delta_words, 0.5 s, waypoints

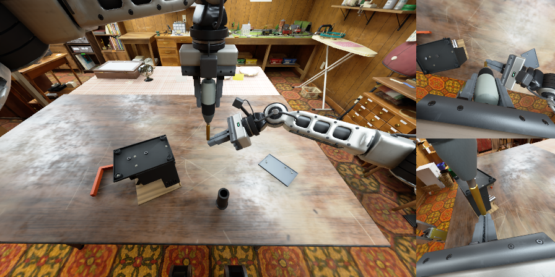R 12 346 320, -85 52 0, 0 0 100, 2. L 1 191 318, 0 100 0, 100 0 0, 37. Base. Head 0 46. Camera 564, 0 72 70, 100 0 0

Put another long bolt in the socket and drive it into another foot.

R up 1 tipaway 0 close 1 L left 2 near 1 cw 17 close 10 B500500500
